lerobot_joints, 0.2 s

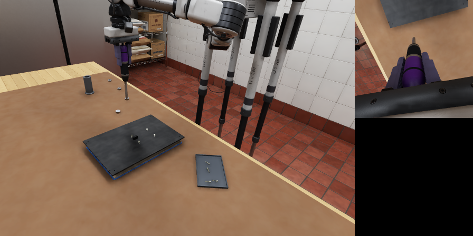R joints -46 108 79 104 70 96 29, 706 -76 278, 0 0 -100, 100 0 0, 30. Torso joints 614. Base. Camera 1101 641 529, -59 -61 -52, -74 67 6
{"j1.pos": -45.6, "j2.pos": 108.3, "j3.pos": 79.2, "j4.pos": 103.6, "j5.pos": 70.0, "j6.pos": 96.0, "j7.pos": 29.1, "grip.pos": 27, "t1.pos": 613.6, "forward.pos": 0.0, "left.pos": 0.0, "turn_left.pos": 0.0}

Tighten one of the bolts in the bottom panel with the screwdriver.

{"j1.pos": -52.2, "j2.pos": 107.4, "j3.pos": 78.1, "j4.pos": 105.2, "j5.pos": 70.6, "j6.pos": 96.9, "j7.pos": 33.9, "grip.pos": 0, "t1.pos": 613.7, "forward.pos": 0.0, "left.pos": 0.0, "turn_left.pos": 0.0}
